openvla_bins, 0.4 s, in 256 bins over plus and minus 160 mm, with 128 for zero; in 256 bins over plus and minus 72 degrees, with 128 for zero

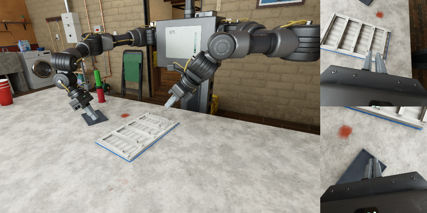R -313 50 812, 52 81 26, -9 36 -93, 2. L 37 -10 684, -50 59 64, 56 -35 75, 11. Base. Camera 388, -3 -92 -40

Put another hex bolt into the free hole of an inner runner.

146 114 132 89 86 113 0 70 113 161 128 128 128 26 128 128 128
